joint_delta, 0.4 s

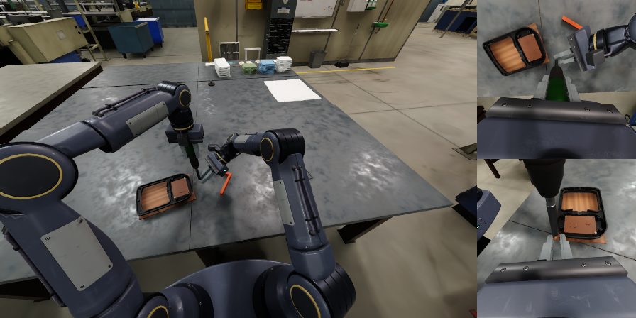R joints -18 60 -12 70 46 75 58, 506 80 103, -34 75 -57, 91 42 0, 13. L joints -10 33 24 72 -29 89 27, 500 92 268, -1 -1 -100, -14 -99 1, 30. Torso joints 430. Base. Head -9 46. Camera 53 -12 685, 68 -11 -72, -16 -99 0

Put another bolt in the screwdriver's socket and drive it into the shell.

R470519471420467498562495 L555462491558506463456470 B500500500
